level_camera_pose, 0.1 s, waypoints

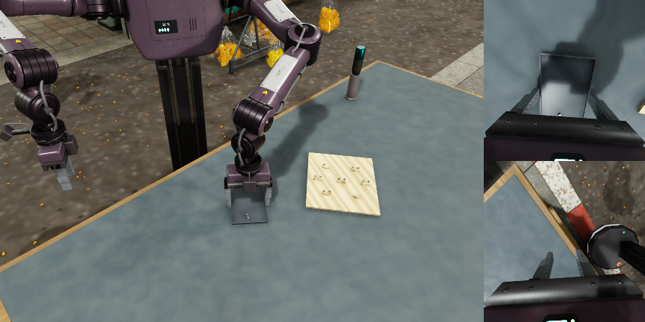R -426 617 686, 0 100 0, -23 0 97, 44. L 12 759 746, 0 100 0, 100 0 7, 96. Base. Camera 772, 0 64 77, 100 1 0
R393654421500600500477500597044 L503690437500600500600500507096 B500500500

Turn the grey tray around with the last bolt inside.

R394654422500600500477500597045 L503690437500600500600500507110
